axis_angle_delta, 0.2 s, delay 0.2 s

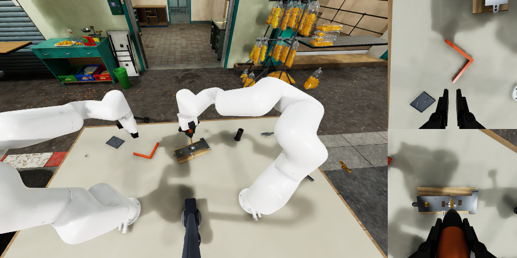R 426 -21 197, 4 -8 -100, 38 -92 9, 36. L 430 311 198, 0 0 -100, -96 -28 0, 13. Camera -83 -6 805, 65 -5 -76, -8 -100 0

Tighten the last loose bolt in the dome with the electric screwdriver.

right position: -0.1 -0.2 -0.6; rotation: 0.85 0.51 0.09 0.2; gripper: 2.0
left position: 0.0 0.0 0.0
